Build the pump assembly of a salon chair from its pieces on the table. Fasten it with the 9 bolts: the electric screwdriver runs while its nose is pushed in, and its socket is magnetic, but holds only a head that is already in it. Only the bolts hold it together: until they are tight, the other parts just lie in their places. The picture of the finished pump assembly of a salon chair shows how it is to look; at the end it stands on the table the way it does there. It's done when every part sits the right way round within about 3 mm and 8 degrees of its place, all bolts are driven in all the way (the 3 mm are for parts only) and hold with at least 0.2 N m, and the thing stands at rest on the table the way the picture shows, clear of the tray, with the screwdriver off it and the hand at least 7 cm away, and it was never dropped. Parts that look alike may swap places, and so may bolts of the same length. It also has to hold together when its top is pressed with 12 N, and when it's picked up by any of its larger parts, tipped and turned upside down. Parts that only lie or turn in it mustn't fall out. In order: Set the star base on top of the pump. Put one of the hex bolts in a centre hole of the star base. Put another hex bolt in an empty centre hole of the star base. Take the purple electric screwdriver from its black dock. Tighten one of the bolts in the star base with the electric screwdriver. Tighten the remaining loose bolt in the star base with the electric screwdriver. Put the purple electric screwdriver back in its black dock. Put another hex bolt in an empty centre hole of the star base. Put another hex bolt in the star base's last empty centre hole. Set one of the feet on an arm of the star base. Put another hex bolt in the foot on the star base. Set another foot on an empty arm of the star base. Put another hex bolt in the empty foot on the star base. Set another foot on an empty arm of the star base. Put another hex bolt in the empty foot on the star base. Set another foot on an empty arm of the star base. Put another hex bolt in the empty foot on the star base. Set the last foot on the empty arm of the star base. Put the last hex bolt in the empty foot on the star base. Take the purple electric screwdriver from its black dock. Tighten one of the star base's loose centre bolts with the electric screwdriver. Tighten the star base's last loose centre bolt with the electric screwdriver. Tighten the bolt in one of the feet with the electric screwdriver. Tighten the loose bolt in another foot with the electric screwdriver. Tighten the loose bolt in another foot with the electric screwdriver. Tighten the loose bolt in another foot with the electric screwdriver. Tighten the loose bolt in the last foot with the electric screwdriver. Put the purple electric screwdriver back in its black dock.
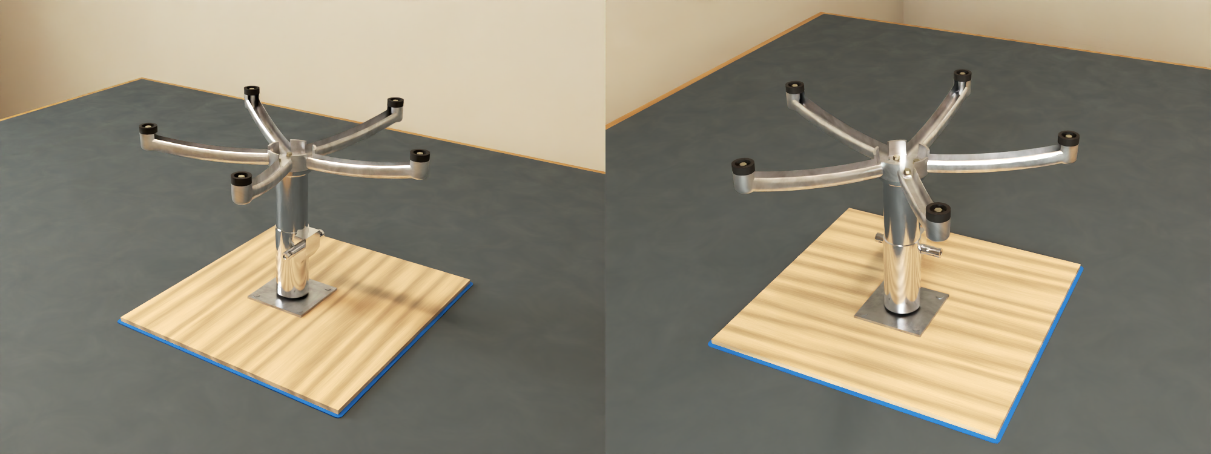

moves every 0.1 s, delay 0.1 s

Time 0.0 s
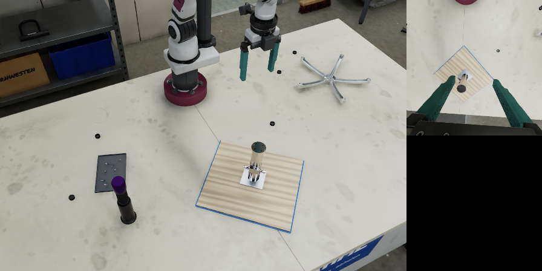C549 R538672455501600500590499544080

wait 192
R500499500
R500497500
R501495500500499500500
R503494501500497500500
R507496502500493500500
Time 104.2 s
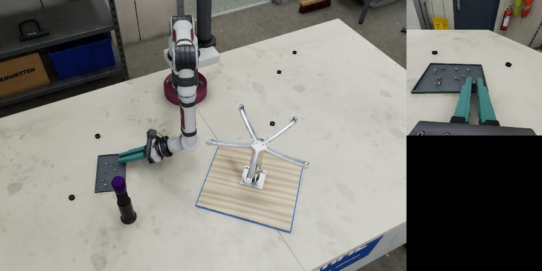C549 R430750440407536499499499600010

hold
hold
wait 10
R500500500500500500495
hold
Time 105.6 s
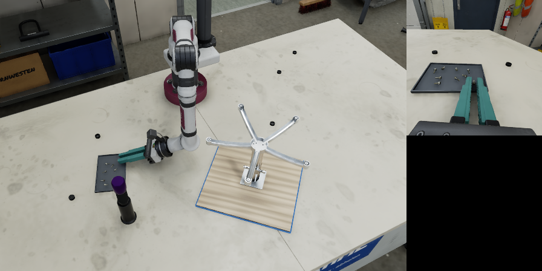C549 R430750440407536499499499600010

hold
hold
hold
R500500500500500500497
R500500500500500500504
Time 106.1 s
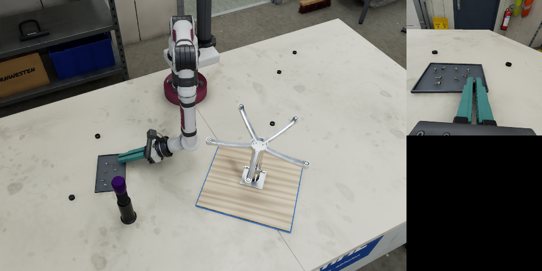C549 R430750440407536499499499600005

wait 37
R500499500
R501497500
R502494500
R503488500
R503481500
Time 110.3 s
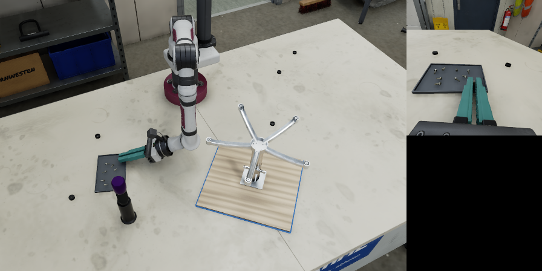C549 R430749440407536499499499600005

R503473500
R503465500
R503458499
R505455499499502499500
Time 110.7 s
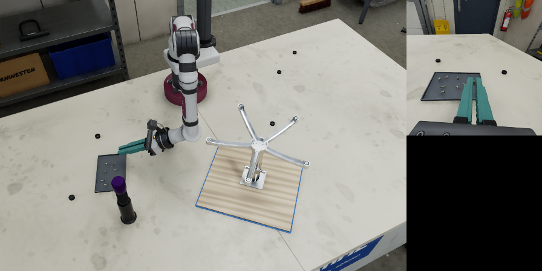C549 R431738440407537499499500600005

R511459498498504497500
R520465497496505495500
R529472495494508491500
R536476494493510488500
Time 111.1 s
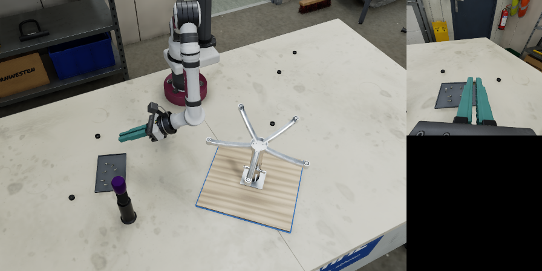C549 R436720439409542501503503600005

R542480494492511486500
R546482494491512485500
R547482494491512484500
R548482493491512484500
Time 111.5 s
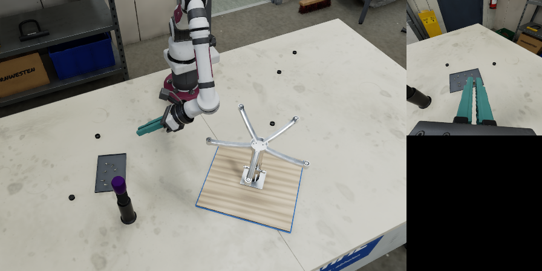C549 R454711436419559508519513597005

R549483491491512484500
R550484490491512484500
R550485491491512484500
R550485492491512484500
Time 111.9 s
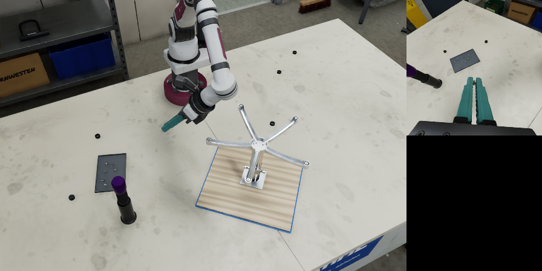C549 R474703433436576511539519590005

R550484491491512483500
R550484491490512483500
R550486491490512483500
R550489490490512483500
